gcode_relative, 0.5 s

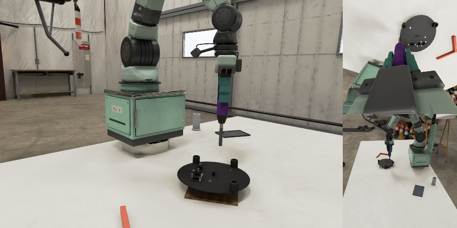R 351 32 1002, 0 0 -100, 69 -73 0, 34. Camera 806 -572 1091, -74 65 -19, 66 75 2

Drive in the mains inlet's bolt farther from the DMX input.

G91 G1 X-2.2 Y-57.3 Z-21.3 A-0.2 B0.2 C-5.4 S0.0
